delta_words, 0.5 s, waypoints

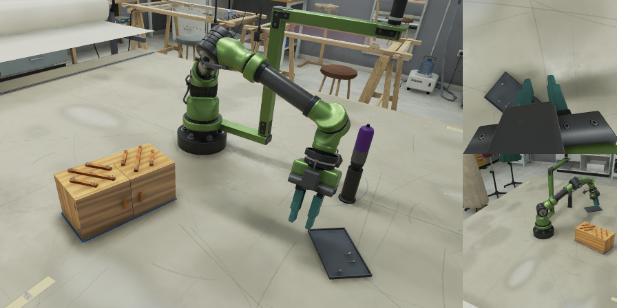R 183 491 577, -18 94 -30, -86 0 51, 27. Camera 1348, 3 51 86, 100 -6 0

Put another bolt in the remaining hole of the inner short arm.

R right 83 down 22 near 21 tipnear 1 ccw 24 open 5
